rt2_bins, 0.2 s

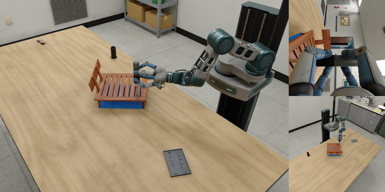R 536 -255 991, 59 -80 -1, -56 -42 71, 42, tips 0 -31 156, 30 0 157, 0 30 157, -30 0 156. Base. Camera 1289 658 1746, -52 -60 -61, -75 66 0

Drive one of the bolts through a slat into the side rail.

0 128 128 127 128 128 128 212 128 128 128 128 128 128 128 128 128 128 128 128 128 128 128
